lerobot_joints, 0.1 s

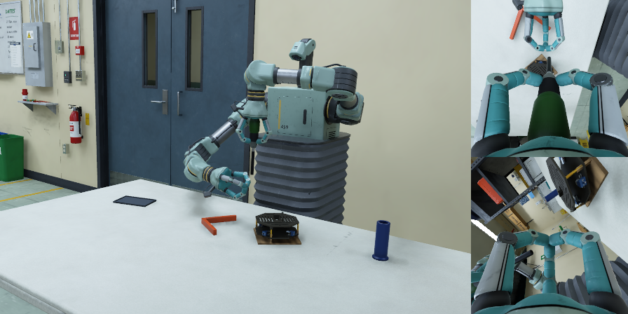R joints 44 29 -56 87 -68 56 -32, 501 38 139, -1 99 -12, -88 -7 -47, 0, tips 0 -8 132, 7 3 132, -7 4 132. L joints 110 20 -94 93 -107 110 -113, 489 50 298, -1 -3 -100, -86 -51 2, 23, tips 0 19 132, 17 -10 132, -17 -10 132. Torso joints 337. Base. Camera 1805 904 538, -80 -57 -18, -58 81 3
{"right_j1.pos": 43.6, "right_j2.pos": 29.2, "right_j3.pos": -55.6, "right_j4.pos": 86.8, "right_j5.pos": -67.7, "right_j6.pos": 55.6, "right_j7.pos": -31.9, "right_grip.pos": 0, "right_thumb_x.pos": 0.0, "right_thumb_y.pos": -8.1, "right_thumb_z.pos": 132.1, "right_index_x.pos": 6.7, "right_index_y.pos": 3.2, "right_index_z.pos": 132.0, "right_middle_x.pos": -6.8, "right_middle_y.pos": 4.0, "right_middle_z.pos": 132.1, "left_j1.pos": 109.5, "left_j2.pos": 19.9, "left_j3.pos": -93.9, "left_j4.pos": 92.7, "left_j5.pos": -106.5, "left_j6.pos": 110.3, "left_j7.pos": -112.6, "left_grip.pos": 16, "left_thumb_x.pos": 0.0, "left_thumb_y.pos": 19.2, "left_thumb_z.pos": 131.9, "left_index_x.pos": 16.9, "left_index_y.pos": -10.2, "left_index_z.pos": 131.7, "left_middle_x.pos": -17.1, "left_middle_y.pos": -10.5, "left_middle_z.pos": 131.8, "t1.pos": 337.2, "forward.pos": 0.0, "left.pos": 0.0, "turn_left.pos": 0.0}

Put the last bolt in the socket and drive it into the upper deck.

{"right_j1.pos": 42.5, "right_j2.pos": 28.1, "right_j3.pos": -54.8, "right_j4.pos": 86.8, "right_j5.pos": -67.3, "right_j6.pos": 54.5, "right_j7.pos": -33.5, "right_grip.pos": 0, "right_thumb_x.pos": 0.0, "right_thumb_y.pos": -5.7, "right_thumb_z.pos": 130.7, "right_index_x.pos": 3.2, "right_index_y.pos": 1.6, "right_index_z.pos": 129.0, "right_middle_x.pos": -3.3, "right_middle_y.pos": 2.1, "right_middle_z.pos": 129.6, "left_j1.pos": 109.6, "left_j2.pos": 19.9, "left_j3.pos": -93.8, "left_j4.pos": 92.7, "left_j5.pos": -106.5, "left_j6.pos": 110.4, "left_j7.pos": -112.6, "left_grip.pos": 6, "left_thumb_x.pos": 0.0, "left_thumb_y.pos": 6.3, "left_thumb_z.pos": 123.9, "left_index_x.pos": -7.2, "left_index_y.pos": 0.6, "left_index_z.pos": 111.7, "left_middle_x.pos": 7.8, "left_middle_y.pos": -0.5, "left_middle_z.pos": 111.8, "t1.pos": 337.3, "forward.pos": 0.0, "left.pos": 0.1, "turn_left.pos": 0.0}
